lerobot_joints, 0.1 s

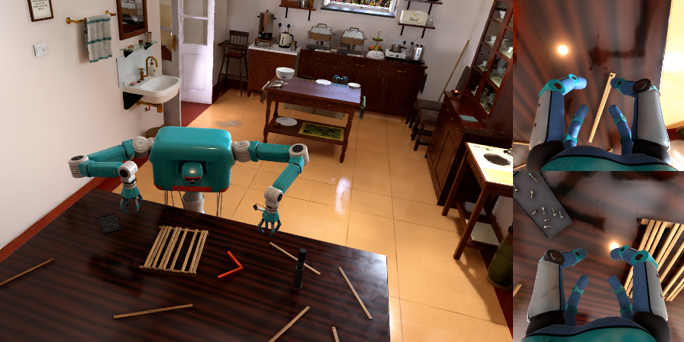R joints 59 69 -42 131 93 -101 27, 351 -268 930, -1 1 -100, 71 70 1, 50, tips 0 -32 123, 31 0 123, 0 31 123, -31 0 123. L joints 84 87 -93 110 -83 69 -129, 418 409 868, -1 -1 -100, -97 -23 1, 50, tips 0 32 123, 32 0 123, 0 -31 123, -32 0 123. Torso joints 385. Base. Camera 1946 164 2069, -87 9 -49, 5 100 8
{"right_j1.pos": 58.6, "right_j2.pos": 69.2, "right_j3.pos": -42.2, "right_j4.pos": 130.6, "right_j5.pos": 92.7, "right_j6.pos": -101.3, "right_j7.pos": 27.4, "right_grip.pos": 39, "right_thumb_x.pos": 0.0, "right_thumb_y.pos": -31.7, "right_thumb_z.pos": 123.3, "right_index_x.pos": 31.2, "right_index_y.pos": 0.0, "right_index_z.pos": 122.8, "right_middle_x.pos": 0.0, "right_middle_y.pos": 31.5, "right_middle_z.pos": 122.9, "right_ring_x.pos": -31.4, "right_ring_y.pos": 0.0, "right_ring_z.pos": 123.1, "left_j1.pos": 83.9, "left_j2.pos": 87.3, "left_j3.pos": -93.2, "left_j4.pos": 110.0, "left_j5.pos": -82.6, "left_j6.pos": 69.4, "left_j7.pos": -129.0, "left_grip.pos": 39, "left_thumb_x.pos": 0.0, "left_thumb_y.pos": 31.5, "left_thumb_z.pos": 123.1, "left_index_x.pos": 31.7, "left_index_y.pos": 0.0, "left_index_z.pos": 122.9, "left_middle_x.pos": 0.0, "left_middle_y.pos": -31.5, "left_middle_z.pos": 123.1, "left_ring_x.pos": -32.0, "left_ring_y.pos": 0.0, "left_ring_z.pos": 122.9, "t1.pos": 384.7, "forward.pos": 0.0, "left.pos": 0.0, "turn_left.pos": 0.0}

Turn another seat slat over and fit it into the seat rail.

{"right_j1.pos": 58.3, "right_j2.pos": 69.1, "right_j3.pos": -42.4, "right_j4.pos": 130.5, "right_j5.pos": 92.2, "right_j6.pos": -101.1, "right_j7.pos": 27.2, "right_grip.pos": 40, "right_thumb_x.pos": 0.0, "right_thumb_y.pos": -31.4, "right_thumb_z.pos": 123.3, "right_index_x.pos": 31.3, "right_index_y.pos": 0.0, "right_index_z.pos": 122.8, "right_middle_x.pos": 0.0, "right_middle_y.pos": 31.6, "right_middle_z.pos": 122.8, "right_ring_x.pos": -31.4, "right_ring_y.pos": 0.0, "right_ring_z.pos": 123.1, "left_j1.pos": 83.1, "left_j2.pos": 91.5, "left_j3.pos": -94.4, "left_j4.pos": 109.9, "left_j5.pos": -82.4, "left_j6.pos": 68.5, "left_j7.pos": -144.1, "left_grip.pos": 39, "left_thumb_x.pos": 0.0, "left_thumb_y.pos": 31.6, "left_thumb_z.pos": 123.1, "left_index_x.pos": 31.8, "left_index_y.pos": 0.0, "left_index_z.pos": 122.9, "left_middle_x.pos": 0.0, "left_middle_y.pos": -31.6, "left_middle_z.pos": 123.0, "left_ring_x.pos": -32.1, "left_ring_y.pos": 0.0, "left_ring_z.pos": 122.8, "t1.pos": 387.2, "forward.pos": 0.0, "left.pos": 0.0, "turn_left.pos": 0.0}
